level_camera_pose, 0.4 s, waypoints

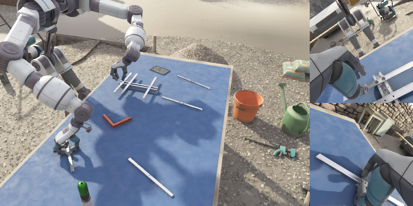R -451 969 868, -3 100 -1, -90 -4 -42, 11, tips 24 36 133, 26 80 135, 9 54 93. L -241 876 1498, 0 100 4, 95 2 -31, 24, tips 22 -36 153, 34 -80 155, 9 -81 155. Base. Camera 968, 1 59 81, 100 -2 0
R387742467497600499410496458011t500500500i500500500m500500500 L440719624500600504595502469024t500500500i500500500m500500500 B500500500

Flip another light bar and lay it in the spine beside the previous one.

R387742467497600499410497457008t500503500i500497500
